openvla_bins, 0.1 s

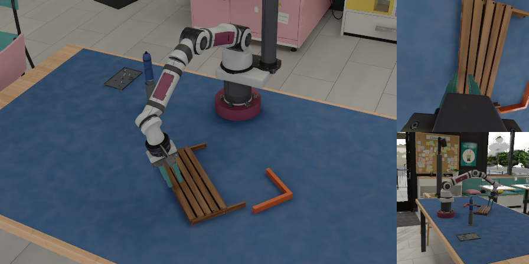R -73 146 1574, 26 71 65, 90 -43 12, 23. Camera 1130, -6 -79 -61

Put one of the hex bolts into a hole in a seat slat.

124 122 136 128 128 128 72
